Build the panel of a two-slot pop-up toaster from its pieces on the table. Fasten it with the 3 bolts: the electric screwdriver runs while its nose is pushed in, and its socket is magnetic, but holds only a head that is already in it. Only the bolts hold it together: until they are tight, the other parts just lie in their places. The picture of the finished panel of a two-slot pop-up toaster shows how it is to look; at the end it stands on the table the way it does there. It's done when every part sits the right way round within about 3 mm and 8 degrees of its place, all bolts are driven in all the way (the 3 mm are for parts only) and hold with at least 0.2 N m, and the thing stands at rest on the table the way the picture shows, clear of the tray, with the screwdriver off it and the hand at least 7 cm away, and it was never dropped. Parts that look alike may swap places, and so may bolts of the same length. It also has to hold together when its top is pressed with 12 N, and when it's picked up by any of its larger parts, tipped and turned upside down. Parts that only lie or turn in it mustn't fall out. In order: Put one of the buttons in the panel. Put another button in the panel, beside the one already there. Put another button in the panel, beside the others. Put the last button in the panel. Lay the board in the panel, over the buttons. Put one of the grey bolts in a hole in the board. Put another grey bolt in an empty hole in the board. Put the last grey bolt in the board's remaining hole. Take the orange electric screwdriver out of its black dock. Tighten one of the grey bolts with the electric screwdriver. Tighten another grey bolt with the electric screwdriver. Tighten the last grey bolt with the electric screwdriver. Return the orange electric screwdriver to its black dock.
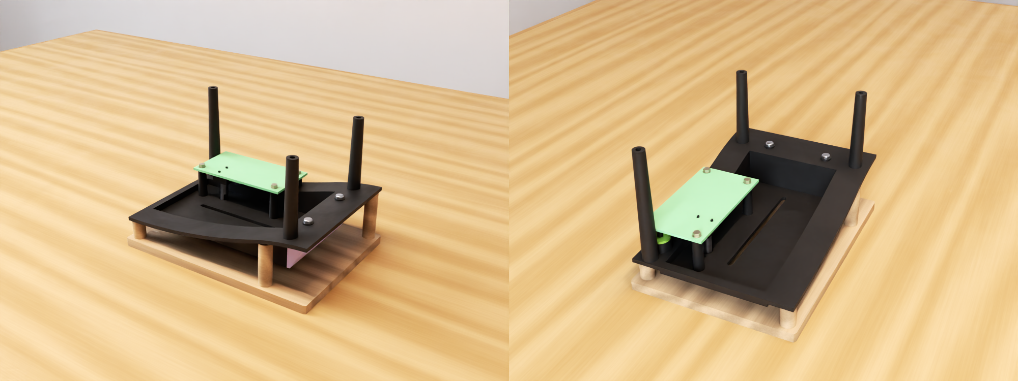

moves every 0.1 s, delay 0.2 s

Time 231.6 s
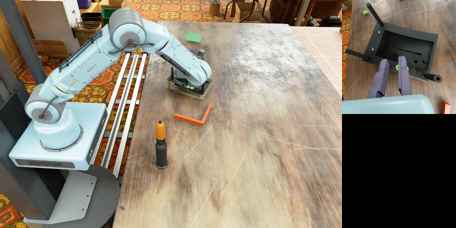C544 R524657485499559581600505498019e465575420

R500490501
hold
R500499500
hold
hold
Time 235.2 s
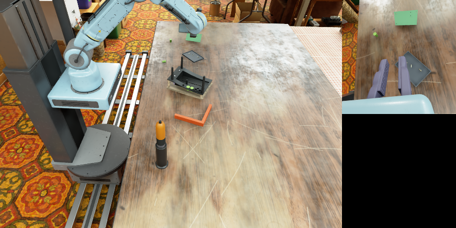C544 R528650572499559581600505497019e466572507

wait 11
R498501499500497500500
R496503497499492500500
R493505495499485499500
R489507493499479499500
R487510491498474499500
R486511491498471499500
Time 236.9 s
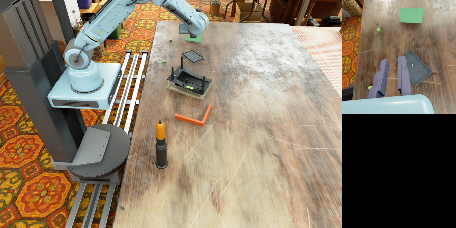C544 R525651571486560579599504514019e470576506

R485512492498469499500
R484512492499469498500
R484511492499469498500
R484511490499470498500
R483512490499470498500
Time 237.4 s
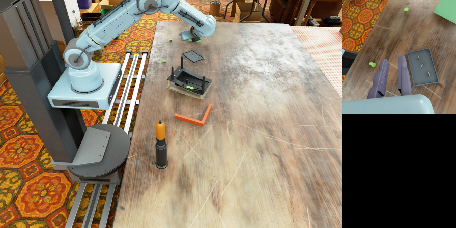C544 R517657566450563559577503563019e478587507

R483512490499469498500
R483512491500469498500
R483513492500469498509
R482515492500470498500
R482519492501473498500
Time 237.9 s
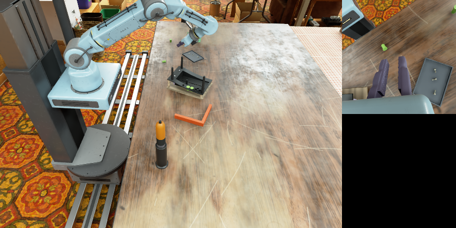C544 R509663560429566523531501595019e482594513

R484523495500483498500
R487524499500493499500
R490519500
R493512499
R496506499
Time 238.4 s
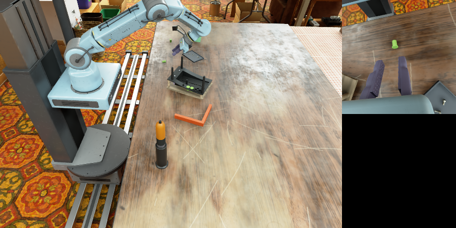C544 R500675557427568500499500600028e482597516

hold
hold
hold
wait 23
R499502500
R496505500
